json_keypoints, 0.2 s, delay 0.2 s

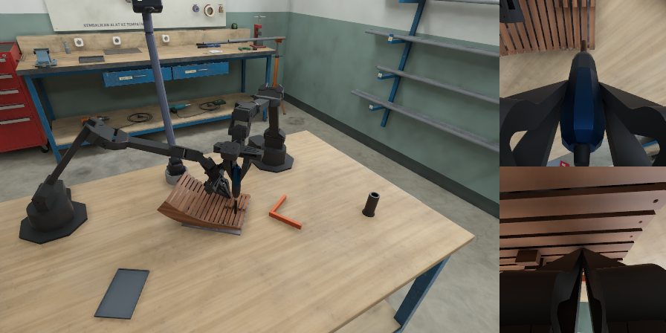R 267 126 48, 37 45 -82, -77 64 0, 0. L 397 88 230, 12 -14 -98, 71 71 -2, 27. Camera 1048 -253 751, -72 43 -54, 49 87 4
{"right": {"points": [223.1, 72.7, 146.1, 274.9, 119.7, 48.1, 259.5, 132.5, 48.1]}, "left": {"points": [382.6, 105.3, 347.5, 413.7, 105.1, 229.2, 380.2, 71.7, 230.0]}}

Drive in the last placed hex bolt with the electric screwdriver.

{"right": {"points": [223.2, 72.9, 146.4, 274.9, 119.8, 48.3, 259.5, 132.6, 48.3]}, "left": {"points": [361.2, 58.1, 338.2, 393.3, 48.8, 221.0, 359.2, 23.7, 221.3]}}
